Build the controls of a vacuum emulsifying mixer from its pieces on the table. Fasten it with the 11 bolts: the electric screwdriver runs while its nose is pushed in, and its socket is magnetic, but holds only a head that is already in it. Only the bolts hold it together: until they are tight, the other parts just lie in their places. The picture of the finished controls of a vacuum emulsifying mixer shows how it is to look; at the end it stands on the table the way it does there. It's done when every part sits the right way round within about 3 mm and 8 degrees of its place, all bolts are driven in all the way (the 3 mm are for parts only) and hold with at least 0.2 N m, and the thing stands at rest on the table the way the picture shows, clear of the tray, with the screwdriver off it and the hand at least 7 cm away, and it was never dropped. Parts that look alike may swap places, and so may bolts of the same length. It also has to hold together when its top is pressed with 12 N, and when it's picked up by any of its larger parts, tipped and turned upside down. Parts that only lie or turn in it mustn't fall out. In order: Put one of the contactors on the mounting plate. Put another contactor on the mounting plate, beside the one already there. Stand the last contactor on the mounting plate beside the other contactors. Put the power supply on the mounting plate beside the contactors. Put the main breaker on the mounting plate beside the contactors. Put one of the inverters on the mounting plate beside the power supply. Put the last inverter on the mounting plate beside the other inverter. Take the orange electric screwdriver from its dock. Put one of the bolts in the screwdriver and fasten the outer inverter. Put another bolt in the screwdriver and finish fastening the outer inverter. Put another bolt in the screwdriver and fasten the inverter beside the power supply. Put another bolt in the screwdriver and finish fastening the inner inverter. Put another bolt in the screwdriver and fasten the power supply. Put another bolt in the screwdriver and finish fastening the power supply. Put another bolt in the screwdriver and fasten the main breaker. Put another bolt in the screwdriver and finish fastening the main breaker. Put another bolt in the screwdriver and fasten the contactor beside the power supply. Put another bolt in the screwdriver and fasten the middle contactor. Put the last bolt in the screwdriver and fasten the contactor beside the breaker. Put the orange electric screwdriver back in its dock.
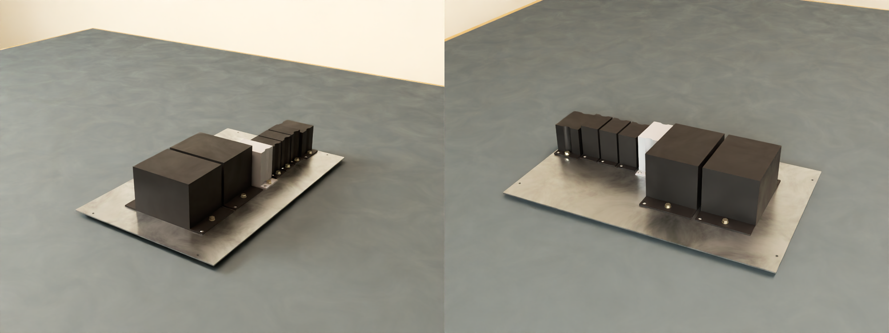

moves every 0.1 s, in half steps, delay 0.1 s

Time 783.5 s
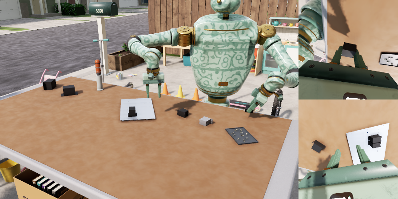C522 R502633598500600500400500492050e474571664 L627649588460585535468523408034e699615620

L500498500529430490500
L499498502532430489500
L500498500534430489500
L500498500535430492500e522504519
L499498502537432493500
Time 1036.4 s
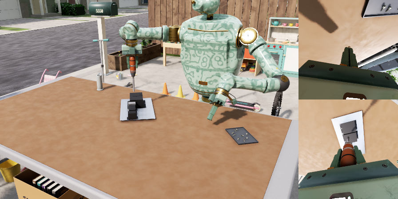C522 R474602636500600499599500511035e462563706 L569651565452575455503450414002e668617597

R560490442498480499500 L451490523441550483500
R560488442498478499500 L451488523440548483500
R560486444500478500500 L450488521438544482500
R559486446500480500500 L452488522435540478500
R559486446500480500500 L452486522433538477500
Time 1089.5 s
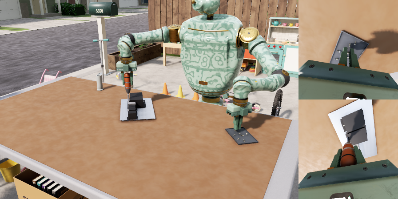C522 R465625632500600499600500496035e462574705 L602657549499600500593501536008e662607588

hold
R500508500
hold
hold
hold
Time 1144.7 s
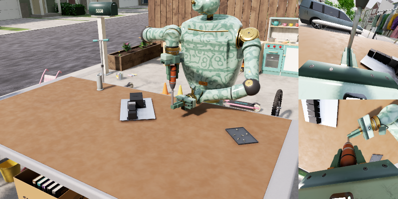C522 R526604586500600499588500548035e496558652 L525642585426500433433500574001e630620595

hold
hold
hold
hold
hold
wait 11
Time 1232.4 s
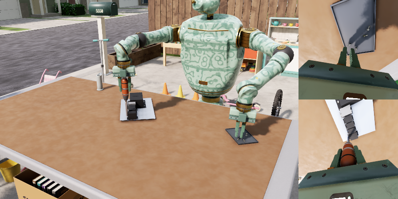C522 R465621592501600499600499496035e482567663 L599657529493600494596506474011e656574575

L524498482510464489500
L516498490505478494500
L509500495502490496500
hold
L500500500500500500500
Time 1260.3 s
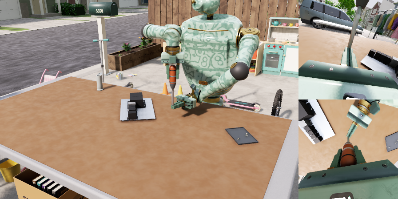C522 R526603585500600499600499494035e497553652 L526642584426500432432500574001e610596586

R499500502500438500500
R499500502500438500500
R499498502500452500500
R502498501502468501500
R502498501501484503500
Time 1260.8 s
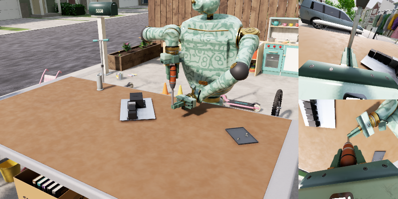C522 R526603585501600499591499541035e496557652 L526642584426500432432500574002e610596586

R501498503499494502500
R499498502
hold
hold
hold
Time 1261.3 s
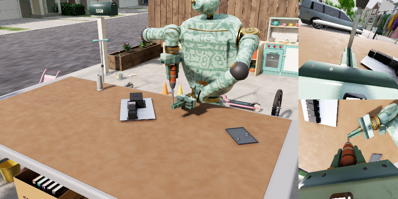C522 R526603585501600499588499548035e497558652 L526642584426500432432500574002e610596586

hold
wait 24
L502498501500500500515
L502498501500500500507
L501500503
R501492503 L507500508
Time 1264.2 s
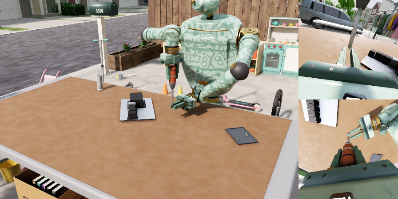C522 R526603585501600499588500548035e497558652 L526642584426500432432500574007e610595586

R501484503 L516498514
R501472503 L525500516505500503500
R499466502 L529502514514500504500e520502492
R491470505500504500500 L535506497529498509500
R480480506500508500500 L535508477544498514503
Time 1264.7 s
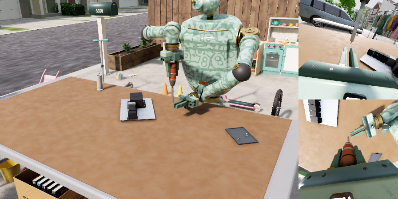C522 R526599585501600499588500548035e497555652 L530642587426503432432495573007e613597585

R465494508500512500500 L540510462560494517500
R456506508500514500500 L546512455570488520500e568464468
R442516510500520500500 L551514453576482521500
R430520513500524500500 L551516453576480521500
R422522516500526500500 L552514451575474520500
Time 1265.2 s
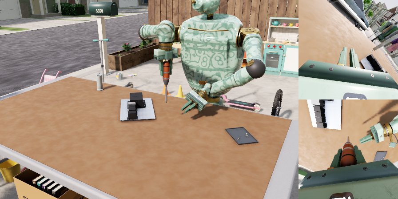C522 R516599587501600499593500537035e492555655 L542646578430527434432449552010e629590578

R420520515500526500500 L554514452576470518500e573464486
R420520515500526500500 L555514455574466517500
R420520515500526500500 L555512455570462516500
R424522515500526500500 L555510455569456513500
R429520515499524502500 L555510455566452511500
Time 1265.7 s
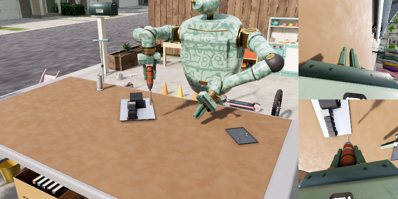C522 R495605590501600499599499515035e484559662 L555650566440557444438422487010e648582575

R441520512499520502500 L553510454565450508500e536464499
R451520510500516500500 L555510453561446507500
R468526507500512500500 L555508453558442503500
R480532506500508500500 L556510456557440501500
R491536505 L556510456554438499500
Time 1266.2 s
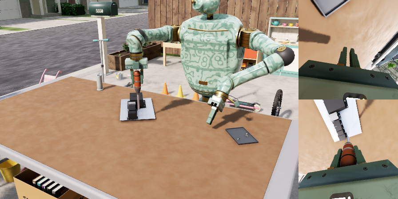C522 R481612593501600499600499498035e480562666 L569652553457581460467444424010e658575575

R497538505 L559510455550434497500
R501528503 L557508454545432493500e486480496
R501518503 L555508455543430489500
L554508457540430486500
L555508459536430484500
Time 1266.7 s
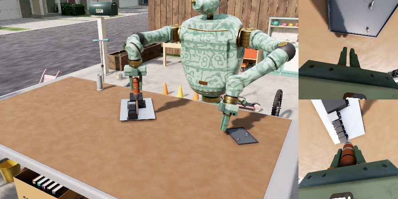C522 R479621593501600499600499496035e479567667 L584655541478595479521484404010e657570575

R502496501 L551504462530434483500
L544504468524444482500
L531502477516460485500
L519502487509474491500
L512500494504486495500
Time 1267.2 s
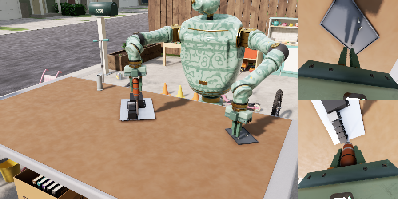C522 R479621594501600499600499496035e479568667 L596657532498600498567500426010e648571574

hold
hold
hold
hold
hold
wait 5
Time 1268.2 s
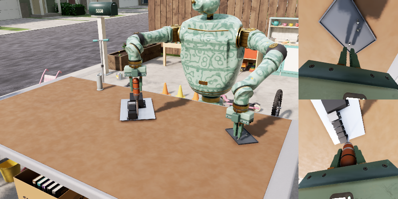C522 R479621594501600499600499496035e479568667 L597657531500600500571500430010e647571574

hold
hold
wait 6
R497498501
R494500499
R496502500
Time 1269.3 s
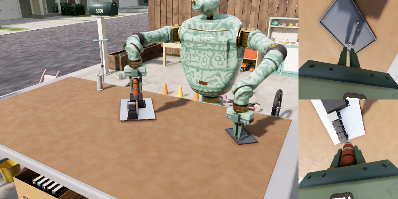C522 R479621594501600499600499496035e479568667 L597657531500600500571500430010e647571574

R499504502
R501504503
R501504503
R502502501
R504500502
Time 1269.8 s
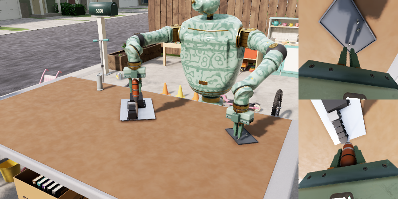C522 R478623593501600499600499496035e479569667 L597657531500600500571500430010e647571574

R502500501
R501500498
hold
R500498500
R498498504
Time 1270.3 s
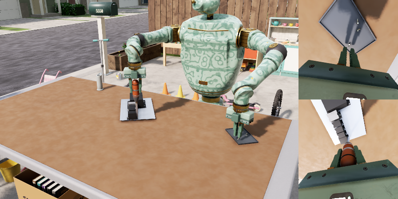C522 R479624593500600499600500496035e480569666 L597657531500600500571500430010e647571574

hold
R500498504
hold
R502500501
hold
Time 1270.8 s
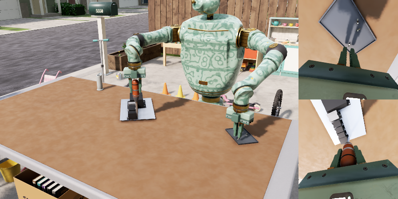C522 R478624594501600498600499496035e479569667 L597657531500600500571500430010e647571574

hold
hold
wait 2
Re504522497
hold
R500506500
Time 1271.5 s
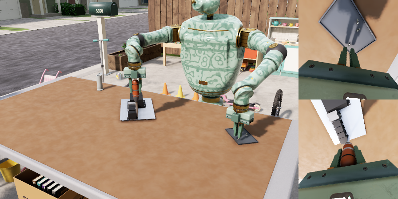C522 R479624594500600499600500496035e479570667 L597657531500600500571500430010e647571574

R500510500
R500510500
R500510500
hold
hold
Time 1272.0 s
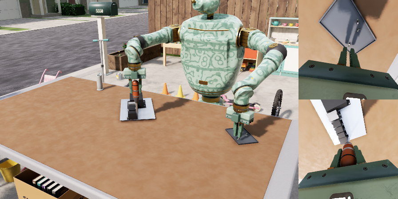C522 R479624593500600499600500496035e480572666 L597657531500600500571500430010e647571574

R499508502
hold
hold
R500508500
hold
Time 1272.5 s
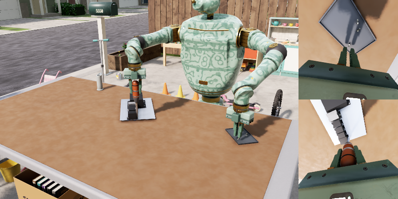C522 R479625594500600499600500496035e480572667 L597657531500600500571500430010e647571574

hold
R499508502
hold
hold
R500508500
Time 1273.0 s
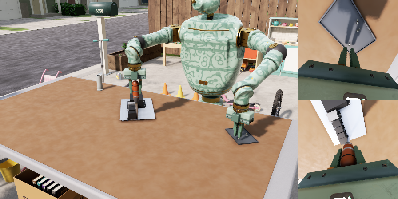C522 R479625594500600499600500496035e480572667 L597657531500600500571500430010e647571574

hold
hold
R499508502
hold
hold
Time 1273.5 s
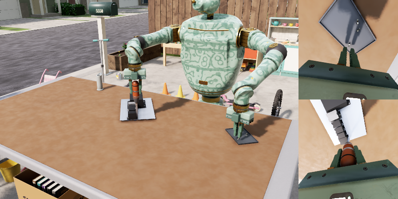C522 R479625593500600499600500496035e480573666 L597657531500600500571500430010e647571574

R500508500
R500510500
hold
hold
hold
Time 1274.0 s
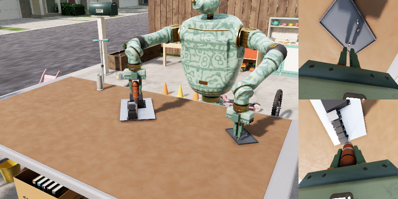C522 R479625593500600499600500496035e480573666 L597657531500600500571500430010e647571574

hold
hold
hold
hold
hold
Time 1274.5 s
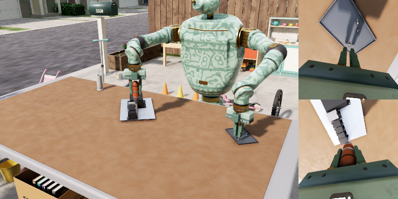C522 R479625593500600499600500496035e480573666 L597657531500600500571500430010e647571574

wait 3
Re502530501
hold
R499510502
hold
hold
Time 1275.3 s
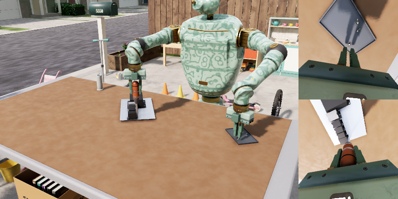C522 R479625593500600499600500496035e480576666 L597657531500600500571500430010e647571574

hold
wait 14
L499500502
R502502501 L504504506
R502496501 L509510509
R501488503 L512514512
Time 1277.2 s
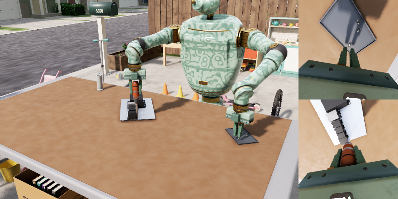C522 R479625593500600499600500496035e480576666 L597657531500600500571500430010e648571574

R499482502 L512516512e506498501
R502474501 L507516508
R504466502 L503512504
R502466501
R500460500 L500500500500500500496
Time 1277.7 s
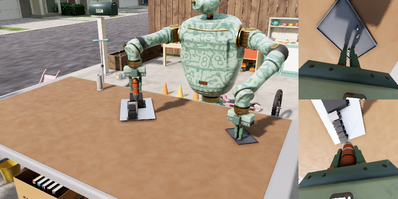C522 R479621594501600499600499496035e480573666 L599661533500600500571500430010e649572574

R501450503
R503448504 L502498501
R503458504 L508500502
R502474501 L515500501
R500486500 L518500500
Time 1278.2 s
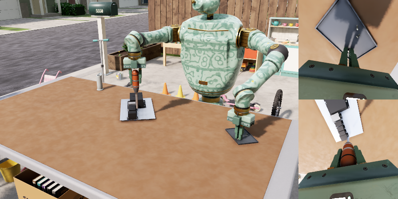C522 R479610594501600499600499496035e480567666 L600661533500600500571500430006e649572574

L513500500
hold
L504500502500500500504
hold
L500500500
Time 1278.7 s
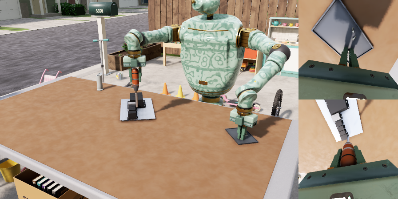C522 R479609594501600499600499496035e480566666 L602662533500600500571500430006e651572574

L495498496
L491496491
L492496489
L491498491
L495502497
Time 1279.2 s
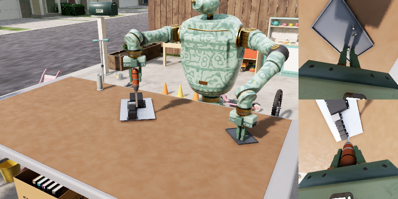C522 R479609594501600499600499496035e480566666 L601661531500600500571500430010e649573574

L497504501
L502502501
hold
hold
L502500501500500500490
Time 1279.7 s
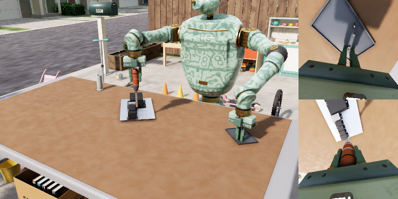C522 R479609594501600499600499496035e480566666 L600662531500600500571500430010e648573574

hold
hold
hold
hold
hold
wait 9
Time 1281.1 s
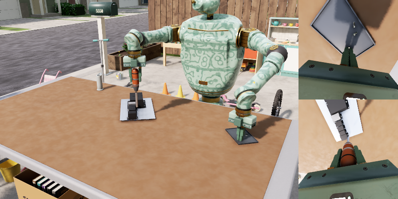C522 R479609594501600499600499496035e480566666 L600662531500600500571500430002e648573574

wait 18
L500498500
L500490500
L499480502
L493472506496506503500
L486472511493516506500
L474480518489532510500
L463490527482548514500
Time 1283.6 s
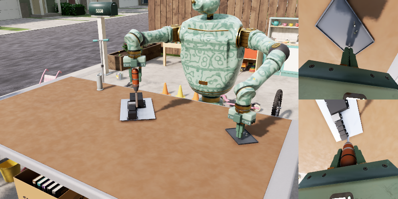C522 R479609594501600499600499496035e480566666 L599657532498600498568500426002e651571574

L450492536474560517500
L440490542467568518500e529496505
L437490545464572516500
L438490546460572514500
L440490547455570510500
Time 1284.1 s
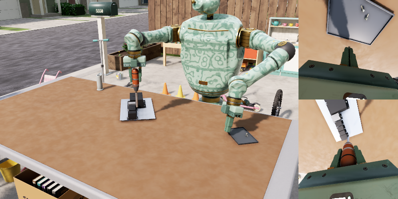C522 R479609594501600499600499496035e480566666 L585655541479596480521484403002e657570575

R504496502 L441488545453566506500
R506494501500498500500 L439486544450564503500
R512492499500496500500 L438486542446562501500
R521490497500490500500 L440486542443560499500
R533488496499484502500 L440486542440556496500e472526498
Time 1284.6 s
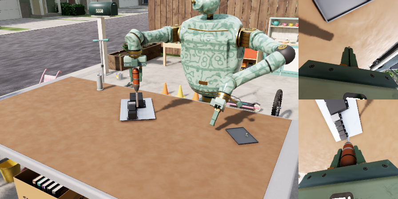C522 R480608593501600499600499498035e480566665 L569652552458582461467446423002e657574575

R545484493499478502500 L440486542436554494500
R555480491500474500500 L438486542434550491500
R565476489501470498500 L440486542432546490500
R572474488500468500500 L441484541429542486500e437526501
R576474489500466500500 L442484543427538485500
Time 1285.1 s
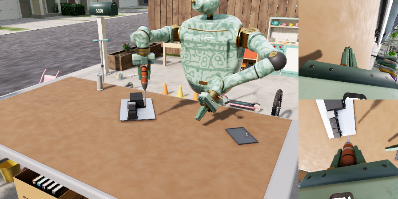C522 R492605591501600499598500518035e483564662 L554649563440558445438423486002e647582575

R578474488500464500500 L441484545426534483500
R574474489500464500500 L443484546426528483500
R571472490500466500500 L443482546424524482500e415528520
R570472493498468499500 L443484546424518479500
R563474492498470499500 L444484544424514479500
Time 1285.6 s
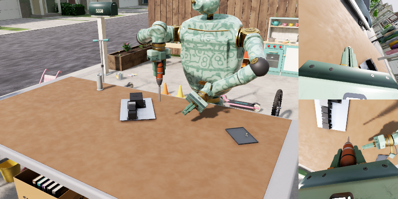C522 R512599588501600499588500548035e490561656 L538646574429528435432448552002e628589578

R557478492500474500500 L451486543432510481500
R547484494500478500500 L462488537443506484500
R535494497500484500500 L475492526459502487500
R521504497500488500500 L485494517475500492500e473504516
R512518499 L494496508
